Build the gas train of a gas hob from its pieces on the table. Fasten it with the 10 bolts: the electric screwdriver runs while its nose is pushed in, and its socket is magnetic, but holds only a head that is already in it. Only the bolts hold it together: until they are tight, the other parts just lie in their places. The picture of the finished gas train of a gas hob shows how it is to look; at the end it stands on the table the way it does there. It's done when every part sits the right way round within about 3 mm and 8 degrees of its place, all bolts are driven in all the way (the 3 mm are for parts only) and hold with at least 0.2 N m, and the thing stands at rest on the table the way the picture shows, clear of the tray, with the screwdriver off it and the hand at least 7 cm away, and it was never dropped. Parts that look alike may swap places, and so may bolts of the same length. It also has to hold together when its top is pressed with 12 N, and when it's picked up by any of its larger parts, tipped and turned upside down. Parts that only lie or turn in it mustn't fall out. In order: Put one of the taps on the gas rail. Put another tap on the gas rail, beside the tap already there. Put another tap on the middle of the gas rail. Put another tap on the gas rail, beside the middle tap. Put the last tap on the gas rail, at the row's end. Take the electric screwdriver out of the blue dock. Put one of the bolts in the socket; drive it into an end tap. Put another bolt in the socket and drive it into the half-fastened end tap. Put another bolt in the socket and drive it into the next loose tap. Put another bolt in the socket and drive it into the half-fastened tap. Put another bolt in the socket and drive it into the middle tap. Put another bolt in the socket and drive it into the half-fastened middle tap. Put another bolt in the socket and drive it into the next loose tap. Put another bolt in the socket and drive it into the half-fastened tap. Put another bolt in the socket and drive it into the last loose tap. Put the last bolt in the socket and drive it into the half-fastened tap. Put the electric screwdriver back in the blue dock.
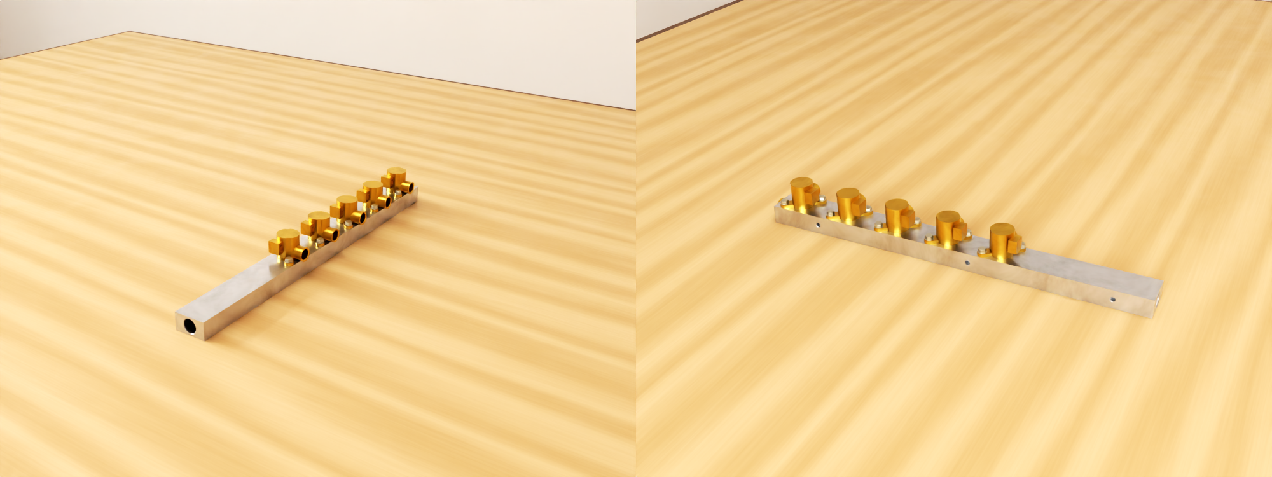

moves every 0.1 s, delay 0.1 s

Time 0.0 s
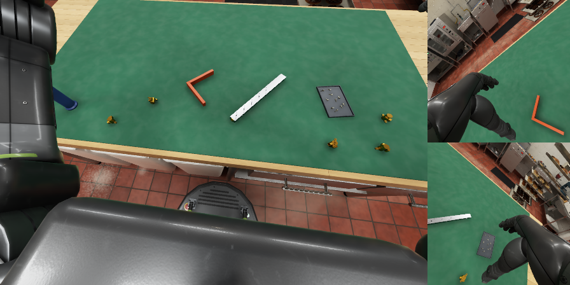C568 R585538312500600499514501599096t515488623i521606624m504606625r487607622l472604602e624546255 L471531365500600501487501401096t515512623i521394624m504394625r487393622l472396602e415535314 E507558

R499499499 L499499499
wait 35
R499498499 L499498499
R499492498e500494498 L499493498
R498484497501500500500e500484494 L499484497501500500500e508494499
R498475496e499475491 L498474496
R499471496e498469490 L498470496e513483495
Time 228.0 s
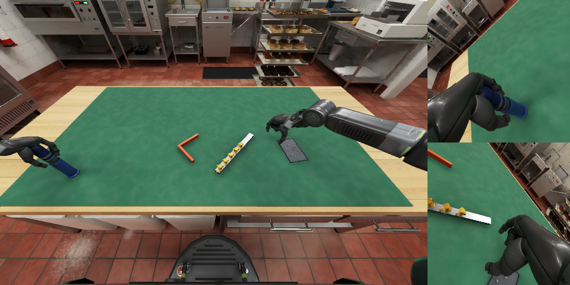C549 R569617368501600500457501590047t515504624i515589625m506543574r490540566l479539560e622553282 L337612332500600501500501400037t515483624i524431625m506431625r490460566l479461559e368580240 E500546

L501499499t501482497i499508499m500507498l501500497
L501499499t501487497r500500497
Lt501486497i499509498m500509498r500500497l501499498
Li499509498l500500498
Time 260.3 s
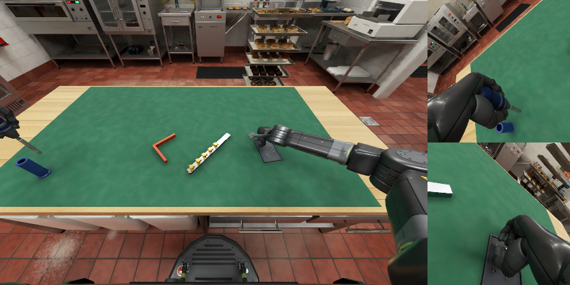C549 R562644375501599510501490599003t518534606i518560608m507543575r490540566l479539559e612572290 L340575328500600501501501400026t515474624i523434625m507434625r490457556l478459551e368563242 E500546

R500505500
R501504499
R501504499
R501505499
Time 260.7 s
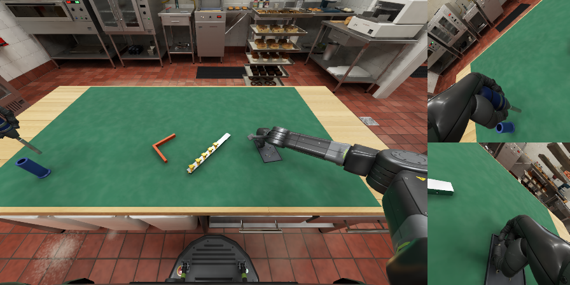C549 R562646375501599510501490599003t518534606i518560608m507543575r490540566l479539559e612573290 L340575328500600501501501400026t515474624i523434625m507434625r490457556l478459551e368563242 E500546

R501505499 Lt505467487
R501499499
hold
hold
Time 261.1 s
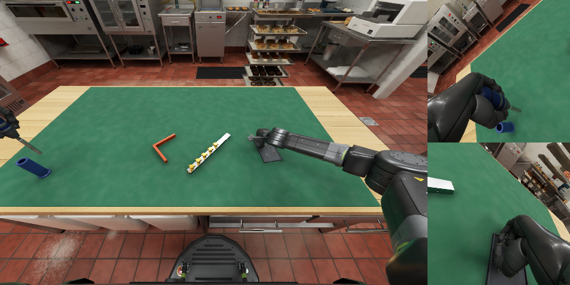C550 R559646371501599510502490599002t518535606i518560608m507543575r490540566l479539559e608573285 L336575324500600501501501400026t516474624i523434625m507434625r490457556l478459551e364563239 E500546

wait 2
R501499499
R501500499
R501502499
R501504499
hold
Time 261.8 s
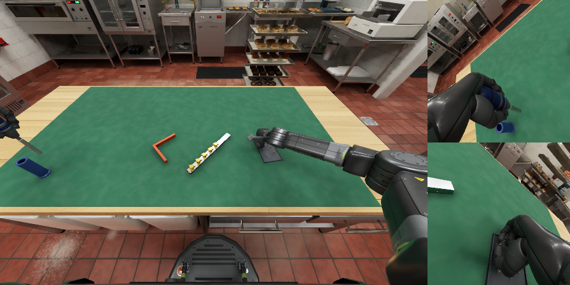C550 R559646371501599511502489599002t518535605i518560608m507543575r490540566l479539559e608573285 L336575324500600501501501400026t516474624i523434625m507434625r490457556l478459551e364562239 E500546

R501503499t500500501i500499500
Rt500503500i500497499m500500498r500500499l500500499
Rt501505499i501495498m500500497r500500497l500500497 Lt504467487
Rt501505498i501495497m500500497l501500497
Rt501504499m500500497r500500497
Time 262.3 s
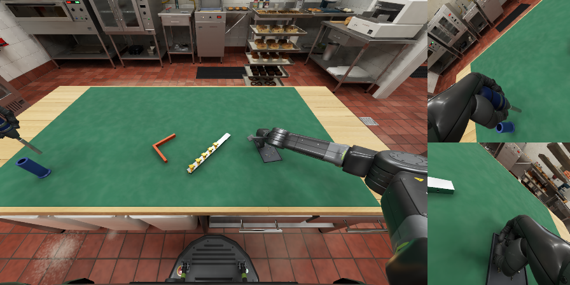C550 R559647371501599510502490599000t518538604i519556606m507543572r490540564l479539557e608574285 L336575324500600501501501400026t516474624i523434625m507434625r490457556l478459551e364563239 E500546

Ri500497499m500500497r500500497l501501498
Rm500500497l500500498
Rt500502500i500497500m500500497r500500497l500500498
R501502499t500503499m500500497r500500497l500500498
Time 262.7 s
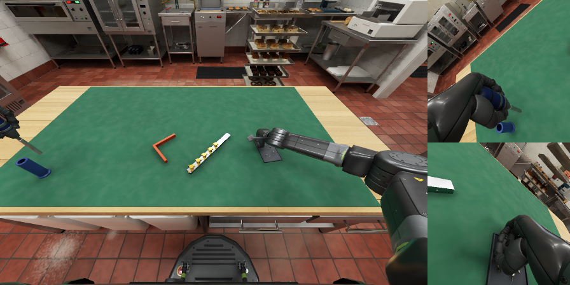C550 R559647371501599511502489599000t518541604i519555605m507543569r491540561l480540555e608574285 L336575324500600501500501400026t516474624i523434625m507434625r490457556l478459551e364562239 E500546

Ri501496499m500500497l500501498
R501503498m500500497r499501498l500501498
hold
Rt500504499m500501498r500501499l500501499
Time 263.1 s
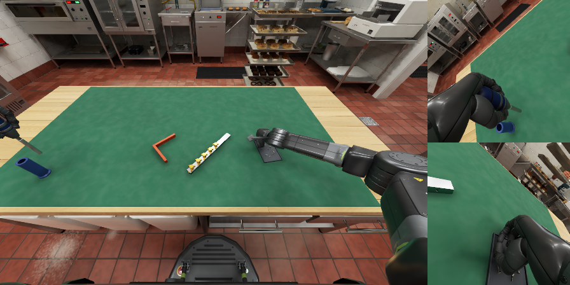C550 R559647371501599511502489599000t518541604i519554606m507543565r490541558l479540552e608574285 L336575324500600501501501400026t516474624i523434625m507434625r490457556l478459551e364562239 E500546

Rr500501499
Rm500501499l500501499
Ri500495498m500501499r500501499
Rr500501499
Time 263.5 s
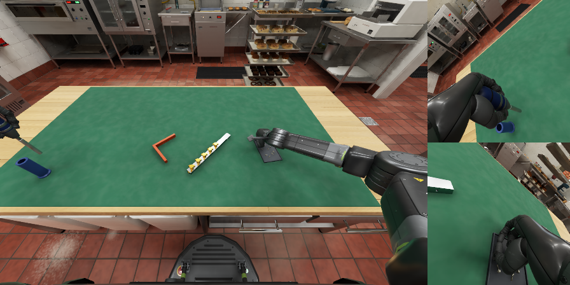C550 R559647371500599511502489599000t518541605i519555606m507544563r490542557l479541551e608574285 L336575324500600501501501400026t516474624i523434625m507434625r490457556l478459551e364563239 E500546

hold
R501503499r499501499
Re493553477
Rt501503499i501496498
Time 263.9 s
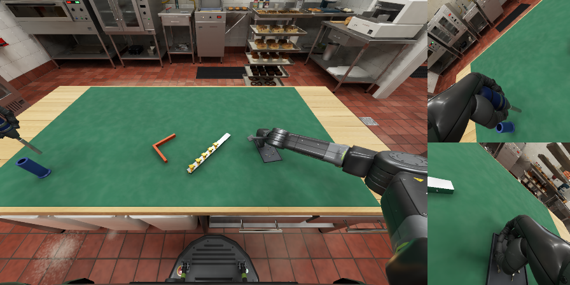C550 R559647371501599511502489599000t518541605i519554607m507545563r490543556l478542551e607577284 L336575324500600501501501400026t516474624i523434625m507434625r490457556l478459551e364562239 E500546

R505502498t501502499i501497498
R506497498t501502499
R503490499i500498499m500500501
R502482499t500501500r500500501l500500501
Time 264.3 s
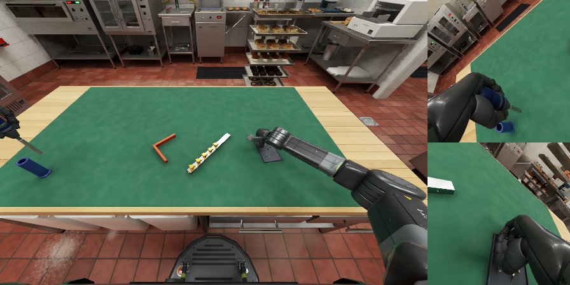C550 R559646371501599510502490599000t518541605i519554607m507545563r490543556l478542551e607586279 L336575324500600501500501400026t516474624i523434625m507434625r490457556l478459551e364563239 E500546

R501478499m500499502r500500502
R501479499r500499502l501499502
R501483499m500500502
R501488500
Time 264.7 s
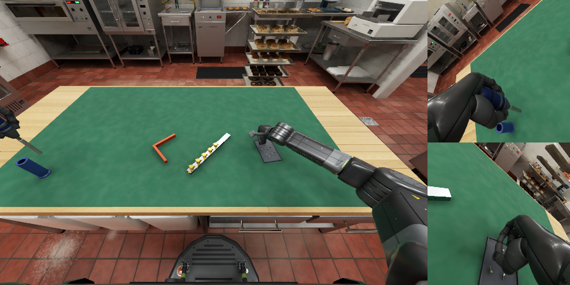C549 R563640375501599510501490599000t518541605i519554607m507544564r490542557l478541552e612584284 L340575328500600501501501400026t516474624i523434625m507434625r490457556l478459551e368563242 E500546

Rr500500501
R501498499
hold
Li498516494
hold
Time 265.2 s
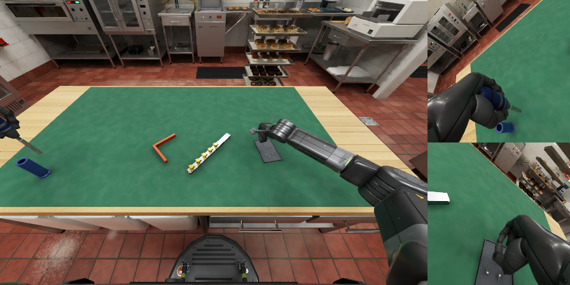C549 R563637375501599510501490599000t518541605i519554607m507545565r490542559l479541553e613583284 L340575328500600501501501400026t516474624i524434625m507434625r490457556l478459551e368563242 E500546

Lt503467487
hold
Lm498516493
Lt504467487i497516495
hold
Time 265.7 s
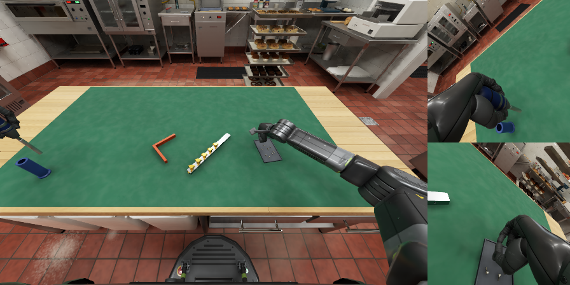C550 R559637371501599510502490599000t518541605i519554607m507545565r490542559l479541553e609583279 L336575324500600501501501400025t515474624i524434625m505434625r490457556l478459551e364563239 E500546

hold
hold
Li498517494
hold
L502497499
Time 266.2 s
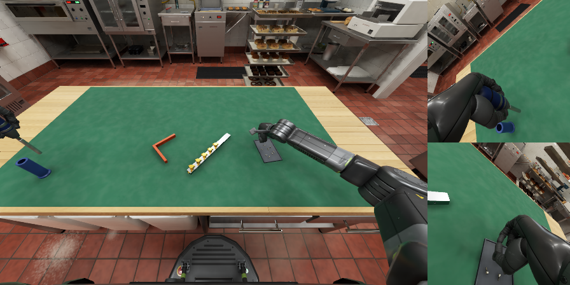C550 R559637371501599510502490599000t518541605i519554607m507545565r490542559l479541553e609583279 L336575324500600501501501400025t516474624i523434625m505434625r490457556l478459551e364563239 E500546

L506497500
L511497502500501500500i498517495
L519496504500503500500
L526495506500504500500t503468487
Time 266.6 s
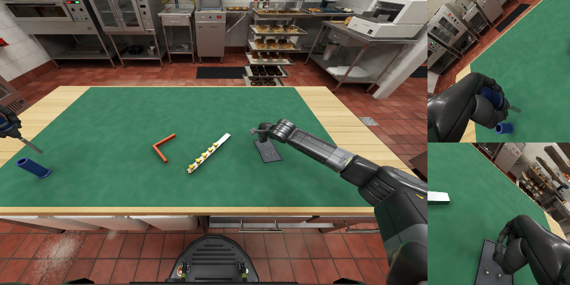C550 R559637371501599510502490599000t518541605i519554607m507545565r490542559l479541553e609583279 L338575325500600501500501400025t516474624i524434625m505434625r490457556l478459551e364563239 E500546

L533495508500504500500
L538494510500504500500
L541495511501505500500
L541495511501506500500
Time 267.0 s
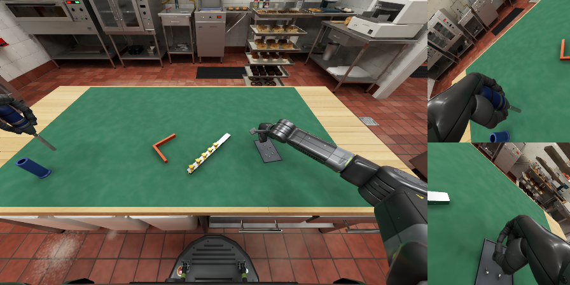C550 R559637371501599510502490599000t518541605i519554607m507545565r490542559l479541553e609583279 L352574329500600500494500400025t515474624i525434626m505434625r490457556l478459551e364565241 E500546

L541495511500506499500
L540494512500505499500
L539494512500505500500
L540495511500505500500
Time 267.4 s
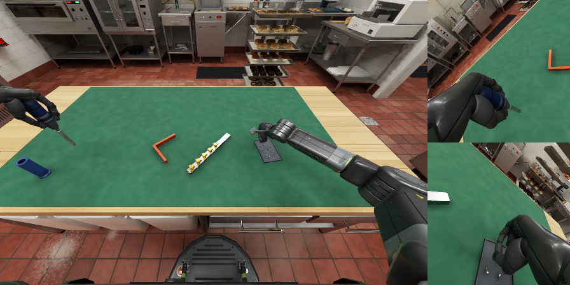C550 R559637371501599510502490599000t518541605i519554607m507545565r490542559l479541553e608583279 L366573334501600501487501401025t515474624i525434626m505434625r490457556l478459551e366567246 E500546

L541494511501505499500
L540494510501505499500
L541494510500506500500
L541494510500506500500i497517494
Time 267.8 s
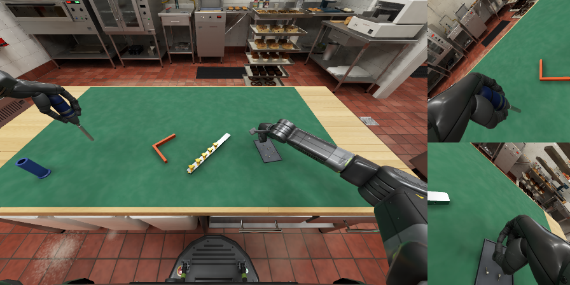C549 R562637375501599510501490599000t518541605i519554607m507545565r490542559l479541553e612583284 L387572343501600501480501402025t515474624i525434626m505434625r490457556l478459551e374571260 E500546

Ri501497499 L541494511500505500500
L540494512500505499500
L540494511500505500500
R500498499 L540494510501505500500
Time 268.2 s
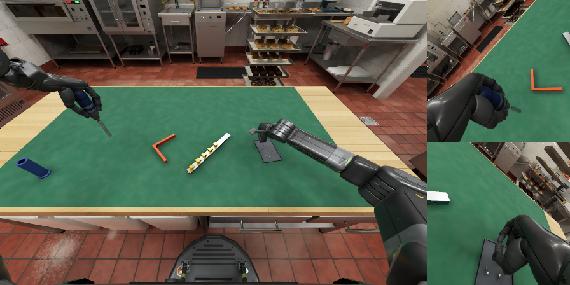C549 R562637375501599510501490599000t518541606i519554607m507545565r490542559l479541553e612583284 L401570347501600500473501404025t515474624i525435625m505434625r490457556l478459551e378572267 E500546

R498497499501499499500 L540495509501505500500
R495496499502498497500 L540495509500505500500t502468488
R492495498502498494500 L541495510500506500500
R489493498503497492500 L541495511500506500500i496517494
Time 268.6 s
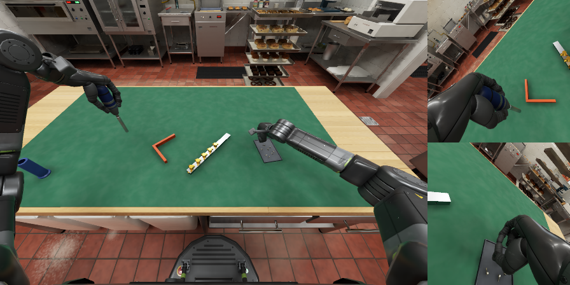C549 R561636375503599512499488599000t518541606i520554607m507545566r490542559l479541553e611583285 L419569352501600500466501406025t515474624i525435625m505434625r490457556l478459551e386573279 E500546

R486491498504496490500 L540496511500505499500m501516493
R482490498505495488500e490498511 L540495510501505499500
R479489497506494485500 L540494510501505500500
R476488497506493483500 L540494511501505500500t504468487
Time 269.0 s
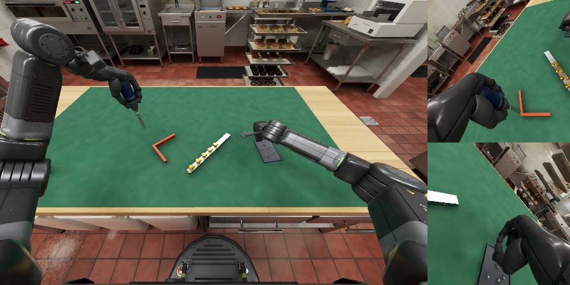C549 R555633375517597518492483598000t518541606i520554607m507545566r490542559l479541553e608583289 L435568357501600501459501409025t514474624i523434625m507434625r490457556l478459551e395572289 E500546

R474486496507492481500m500499501 L541495511500505500500m499516494
R472486496508491480500 L541495511500505499500
R471485496508491479500 L541495512500505500500
R473486496508492480500 L539495513501505500500
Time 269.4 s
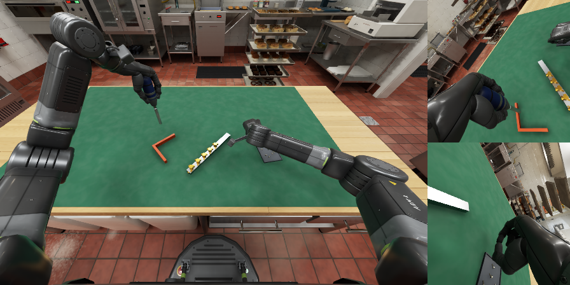C549 R546627374539587531475477594000t518541606i520554607m507544566r490542559l479541553e600583294 L451566362502600500452501412025t514474624i523434625m506434625r490457556l478459551e405570297 E500546

R472485496508492480500e476495516 L540495512501505500500m500516493
R471485495508491479500 L540496511501505499500
R470485494508491479500 L540494511501505500500
R471488494507492480500 L539494510500505500500
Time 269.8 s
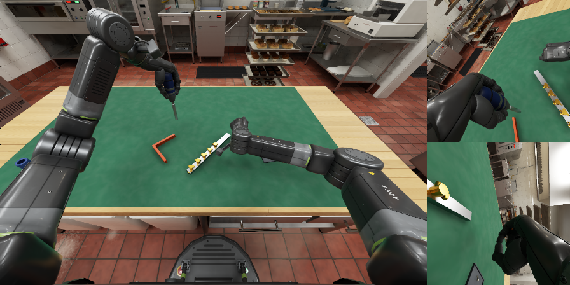C549 R535621373557568546457476587000t518540606i520553607m507544566r490542559l479541553e590581300 L467566368502600500446501416025t514474624i523434625m507434625r490457556l478459551e416567303 E500546

R470488495507492480500 L540493510500506500500
R470488495508492480500e472493513 L540493510501505499500t505468487
R470488494508491479500 L540493511501505499500
R472488494508491480500 L540493510501505500500
